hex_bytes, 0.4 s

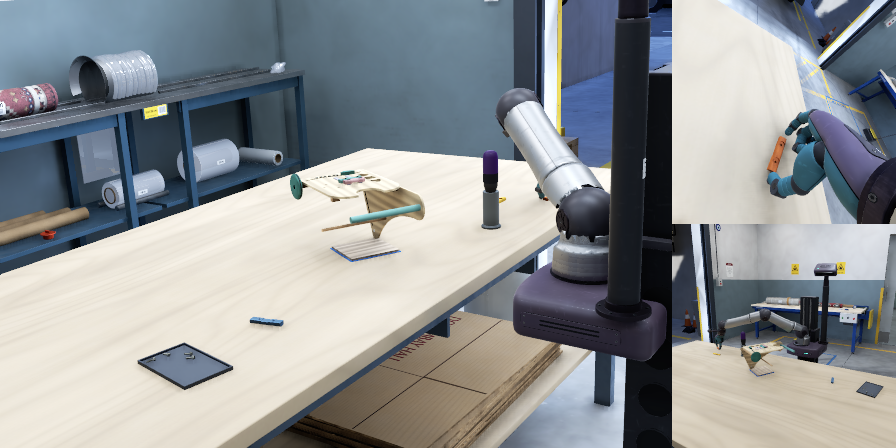R 549 607 2222, -1 100 0, 91 1 42, 44, tips 15 6 119, 15 87 121, 7 44 74, -10 40 66, -21 39 59. Base. Camera 622, -2 28 96, 100 6 0

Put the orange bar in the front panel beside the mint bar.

80580E8368008008008A6800800800800800800800800800800800800800800800800800800
